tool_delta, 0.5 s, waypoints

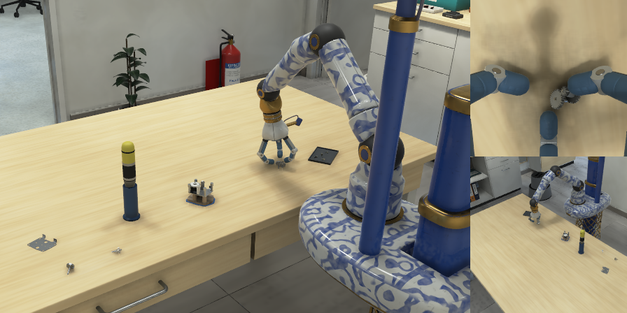R 174 871 1789, 20 98 -2, -12 0 -99, 40, tips 0 -28 133, 24 14 133, -24 14 133. Base. Camera 884, 1 43 90, 100 -3 0

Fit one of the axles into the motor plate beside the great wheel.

R500500508500500500499t500501500i499500500m500500500
